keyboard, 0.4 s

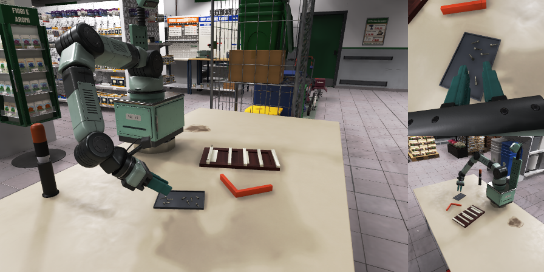R -114 385 681, 70 64 32, 42 0 -91, 24. Camera 450, 0 32 95, 100 0 0

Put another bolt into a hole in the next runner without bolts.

> f8 w3 x12
